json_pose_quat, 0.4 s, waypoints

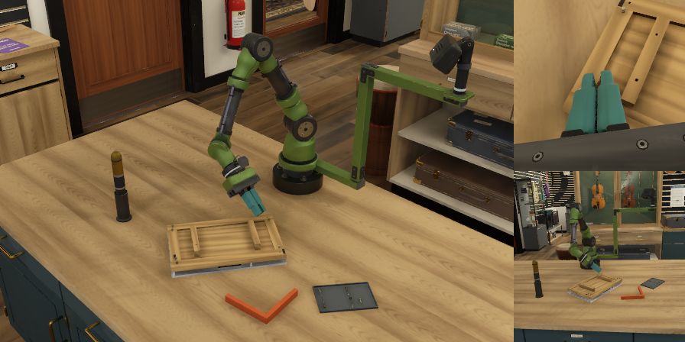R 294 111 76, 1 76 -65, 100 -2 -1, 6. Camera 1329 1145 1051, -61 -61 -50, -71 70 0
{"arm": {"position": [0.294, 0.111, 0.076], "rotation": [0.299, -0.649, -0.634, -0.297], "gripper": 0.006}}

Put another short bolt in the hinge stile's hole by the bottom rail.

{"arm": {"position": [0.260, 0.111, 0.061], "rotation": [0.300, -0.648, -0.635, -0.296], "gripper": 0.000}}
